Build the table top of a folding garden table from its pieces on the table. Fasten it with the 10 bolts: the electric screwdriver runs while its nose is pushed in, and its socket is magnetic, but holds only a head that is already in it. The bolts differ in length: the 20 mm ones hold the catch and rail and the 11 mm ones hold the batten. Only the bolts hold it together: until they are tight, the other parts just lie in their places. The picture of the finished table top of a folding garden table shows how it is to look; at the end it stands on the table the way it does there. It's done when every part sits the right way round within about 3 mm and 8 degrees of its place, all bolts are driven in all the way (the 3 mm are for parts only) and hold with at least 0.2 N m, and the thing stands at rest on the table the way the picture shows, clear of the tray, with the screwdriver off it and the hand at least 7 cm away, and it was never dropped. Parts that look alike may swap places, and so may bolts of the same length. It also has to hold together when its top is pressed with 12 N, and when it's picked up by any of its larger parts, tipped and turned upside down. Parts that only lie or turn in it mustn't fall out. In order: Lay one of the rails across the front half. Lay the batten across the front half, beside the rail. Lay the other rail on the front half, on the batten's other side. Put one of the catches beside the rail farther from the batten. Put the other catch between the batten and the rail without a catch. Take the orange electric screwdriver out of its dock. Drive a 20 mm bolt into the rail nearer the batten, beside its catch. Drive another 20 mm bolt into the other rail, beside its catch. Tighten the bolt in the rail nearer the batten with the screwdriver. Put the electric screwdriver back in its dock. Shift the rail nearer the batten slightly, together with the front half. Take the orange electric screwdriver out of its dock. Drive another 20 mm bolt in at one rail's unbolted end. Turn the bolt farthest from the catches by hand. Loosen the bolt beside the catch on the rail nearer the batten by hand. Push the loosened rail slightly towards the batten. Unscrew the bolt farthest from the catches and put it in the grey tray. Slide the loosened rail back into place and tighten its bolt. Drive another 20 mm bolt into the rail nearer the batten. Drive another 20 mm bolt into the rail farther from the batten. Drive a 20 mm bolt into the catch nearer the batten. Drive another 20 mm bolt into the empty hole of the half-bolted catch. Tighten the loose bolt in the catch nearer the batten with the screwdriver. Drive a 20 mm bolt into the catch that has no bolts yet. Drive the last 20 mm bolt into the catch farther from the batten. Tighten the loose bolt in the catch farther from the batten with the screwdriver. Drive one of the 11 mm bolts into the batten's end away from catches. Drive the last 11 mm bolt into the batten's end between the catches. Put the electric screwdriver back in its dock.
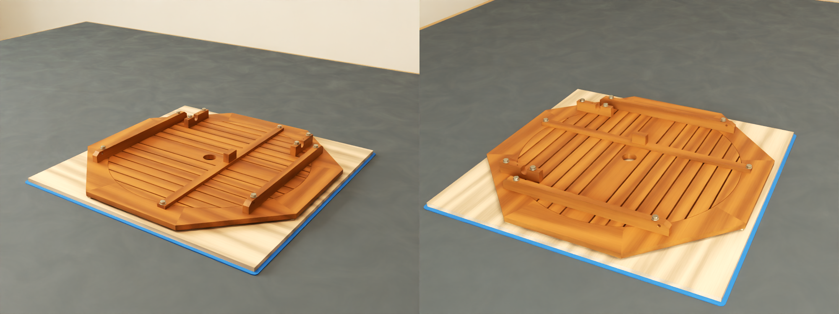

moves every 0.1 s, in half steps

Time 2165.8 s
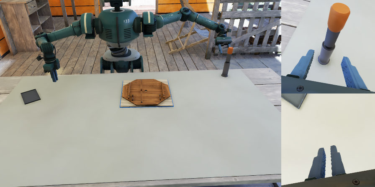C535 R363676546499600499514501599012e329631611 L656662620504561421400500495056e582608680

L499476524
L497488512
L498496504
hold
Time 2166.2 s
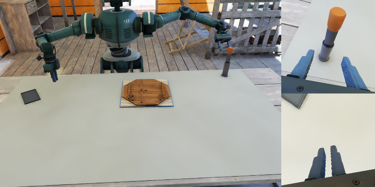C535 R363676546499600499514501599012e329631611 L655659623504561421400500495056e581606681

hold
hold
hold
hold
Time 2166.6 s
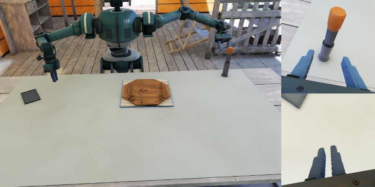C535 R363676546499600499514501599012e329631611 L655659623504561421400500495056e581606681

hold
hold
hold
hold
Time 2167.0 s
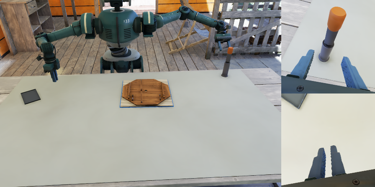C535 R363676546499600499514501599012e329631611 L655659623504561421400500495056e581606681

done
